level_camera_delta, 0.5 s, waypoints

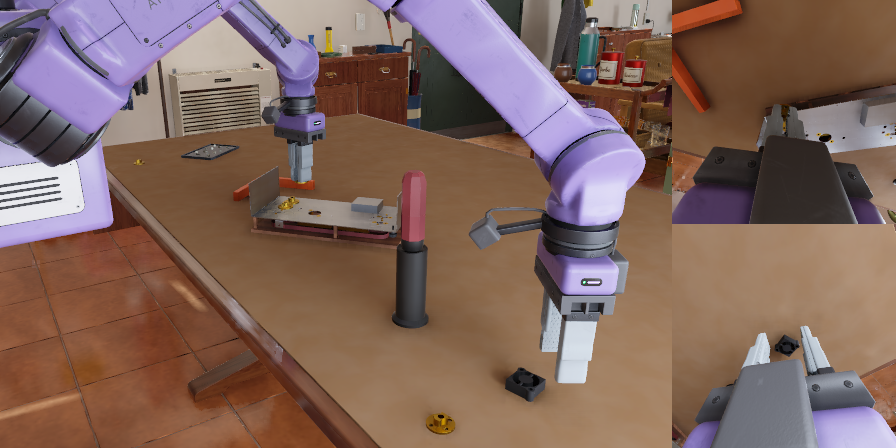R 230 351 538, 0 100 0, -5 0 -100, 46. L -74 322 1143, -1 100 0, 74 0 -68, 10. Base. Camera 1155, -1 35 94, 100 2 0

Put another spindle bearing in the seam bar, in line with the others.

R500500500 L466500405499456500490
